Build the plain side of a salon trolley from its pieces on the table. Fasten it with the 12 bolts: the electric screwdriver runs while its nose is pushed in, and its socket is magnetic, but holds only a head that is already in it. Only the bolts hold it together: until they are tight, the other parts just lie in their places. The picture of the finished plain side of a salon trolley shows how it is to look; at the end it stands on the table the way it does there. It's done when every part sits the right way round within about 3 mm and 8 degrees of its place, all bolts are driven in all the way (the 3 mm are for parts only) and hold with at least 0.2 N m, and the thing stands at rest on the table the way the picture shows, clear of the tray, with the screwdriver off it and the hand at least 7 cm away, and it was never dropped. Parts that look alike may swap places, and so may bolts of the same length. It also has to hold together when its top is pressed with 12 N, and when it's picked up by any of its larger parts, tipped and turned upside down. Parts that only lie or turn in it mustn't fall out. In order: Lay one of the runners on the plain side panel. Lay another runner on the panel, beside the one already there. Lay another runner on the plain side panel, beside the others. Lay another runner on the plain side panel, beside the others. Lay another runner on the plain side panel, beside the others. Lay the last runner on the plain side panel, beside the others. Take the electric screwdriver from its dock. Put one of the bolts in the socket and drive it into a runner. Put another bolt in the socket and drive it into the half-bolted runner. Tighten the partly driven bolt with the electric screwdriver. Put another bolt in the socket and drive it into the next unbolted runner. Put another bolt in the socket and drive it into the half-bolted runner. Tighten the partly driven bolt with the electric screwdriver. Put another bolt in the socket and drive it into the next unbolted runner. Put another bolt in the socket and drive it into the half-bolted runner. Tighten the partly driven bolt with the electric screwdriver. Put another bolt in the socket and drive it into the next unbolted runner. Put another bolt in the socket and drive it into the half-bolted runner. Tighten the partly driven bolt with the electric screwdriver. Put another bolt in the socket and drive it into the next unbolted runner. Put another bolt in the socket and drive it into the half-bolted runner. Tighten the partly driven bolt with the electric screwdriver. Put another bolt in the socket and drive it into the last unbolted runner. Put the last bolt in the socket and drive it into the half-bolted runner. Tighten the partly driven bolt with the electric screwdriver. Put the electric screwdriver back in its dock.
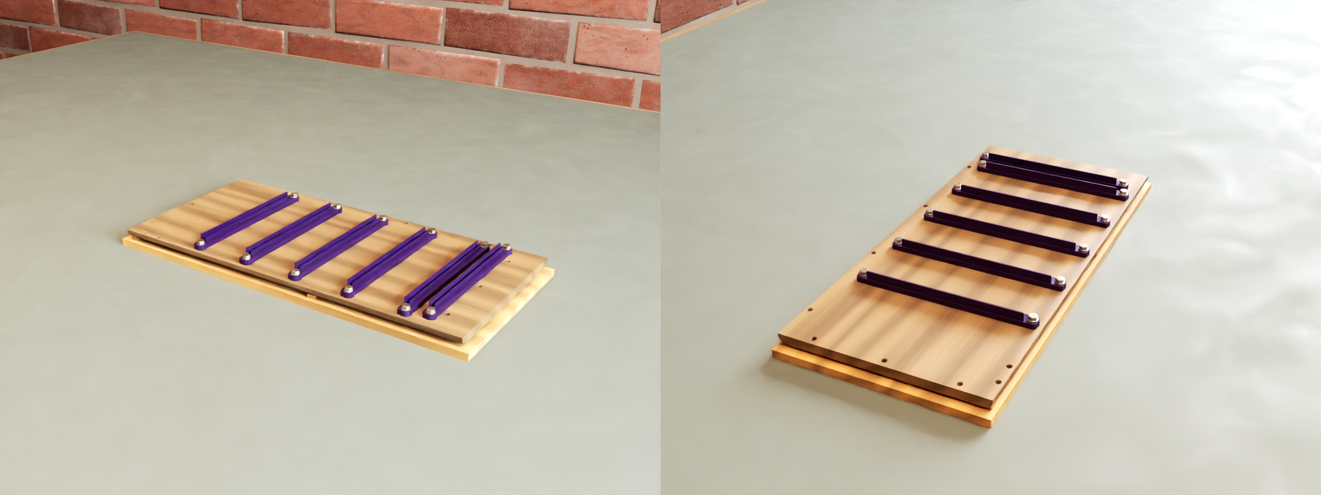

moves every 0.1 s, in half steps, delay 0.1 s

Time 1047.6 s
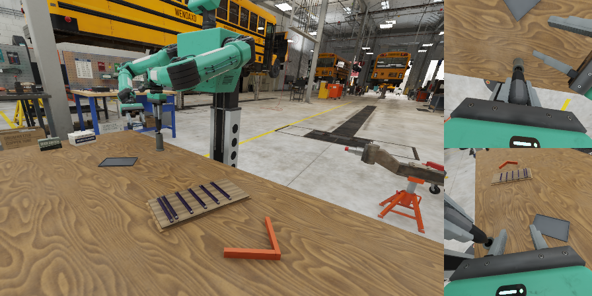C520 R394561502550557435421500439050e337496619 L416558516500600500423500564030e467502438

hold
hold
hold
hold
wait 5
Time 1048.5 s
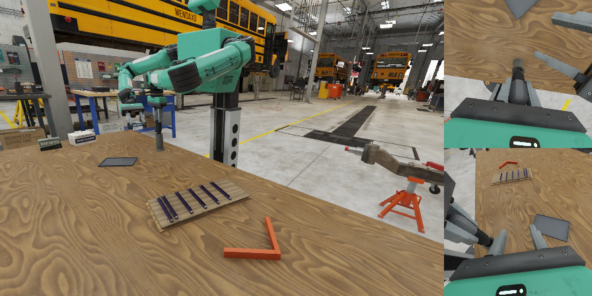C520 R394561502550557435421500439050e337496619 L416560516500600500423500564030e467502439

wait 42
L503498501
L501502502
L501506502
L503506501
L503506501
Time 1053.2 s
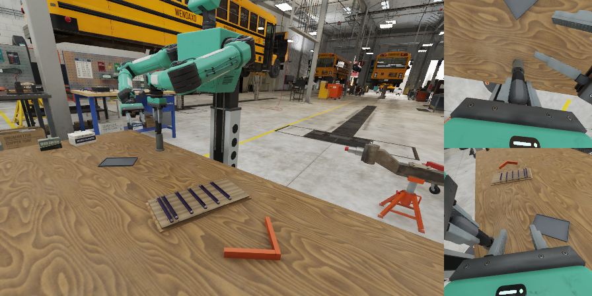C520 R394561502550557435421500439050e337496619 L415562516500600500423500564030e467503439

L503506501
L504508500
L504504500
hold
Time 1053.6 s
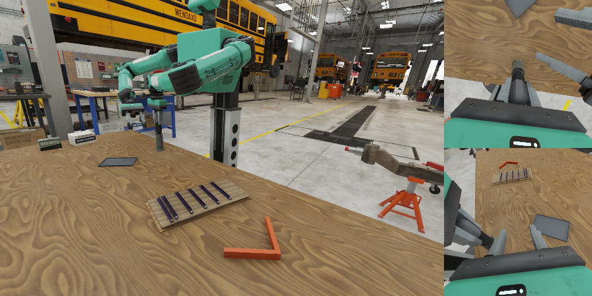C520 R394561502550557435421500439050e337496619 L415564516500600500423500564030e467504439

hold
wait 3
L504500500500500500532
hold
hold
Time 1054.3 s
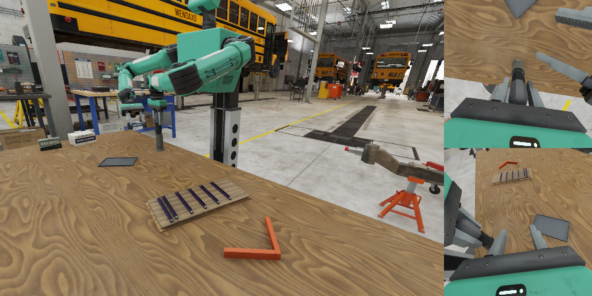C520 R394561502550557435421500439050e337496619 L416564516499600500423500564059e467504439

hold
hold
hold
L503494501
L503480501
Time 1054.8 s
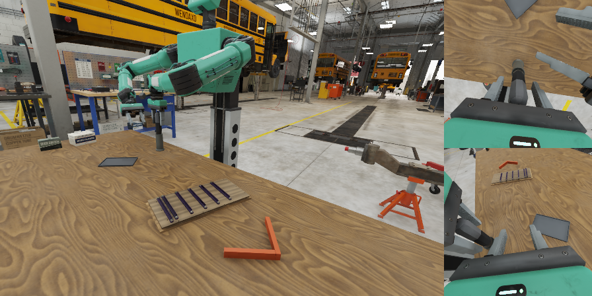C520 R394561502550557435421500439050e337496619 L416564516500600500423500564062e467504439

L503460501
L503438501
L504424500
L504420500
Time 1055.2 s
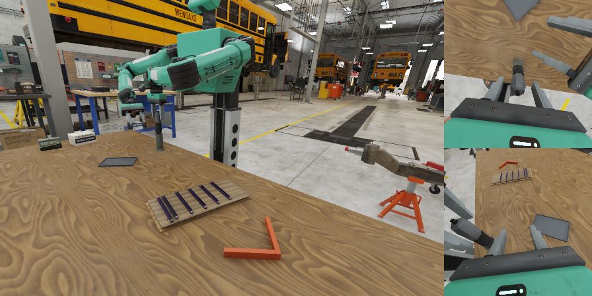C520 R394561502550557435421500439050e337496619 L416554516499600500423500564062e466500438

L504420498
L504422498
L503432501
L503452501
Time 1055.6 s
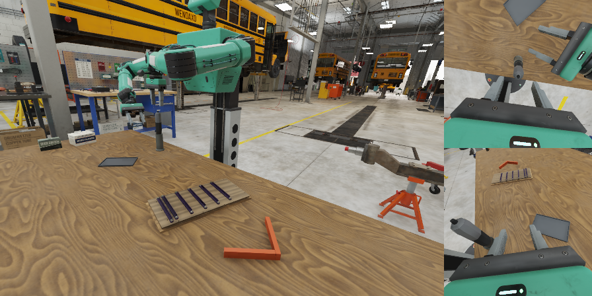C520 R394561502550557435421500439050e337496619 L416535516499600500423500564062e464490437

L501472502
L502488499
hold
hold
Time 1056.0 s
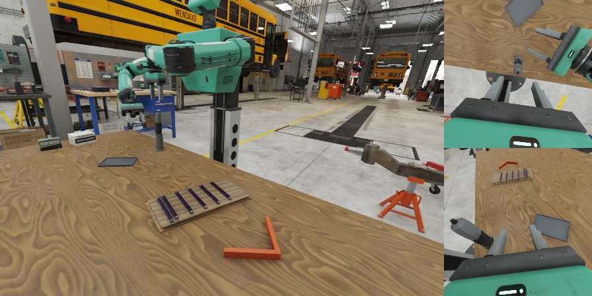C520 R394561502550557435421500439050e337496619 L416531516500600500423500564062e463488437

L503498501
hold
hold
hold
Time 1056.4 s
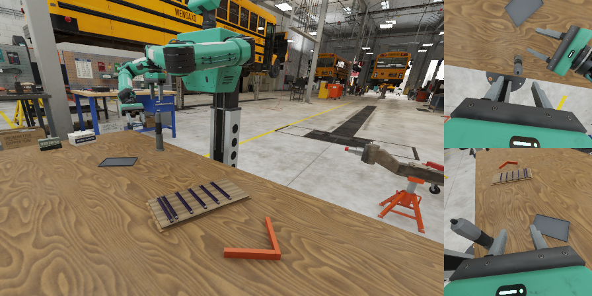C520 R394561502550557435421500439050e337496619 L416531516500600500423500564062e463488437

hold
hold
hold
hold
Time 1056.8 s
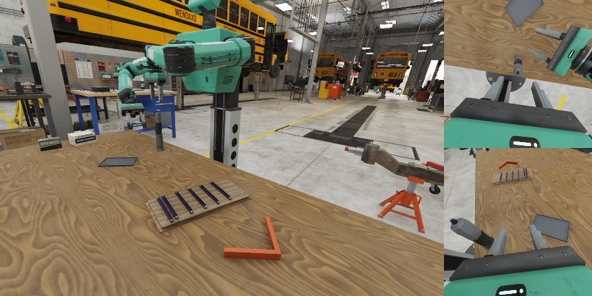C520 R394561502550557435421500439050e337496619 L416531516500600500423500564062e463488437

done
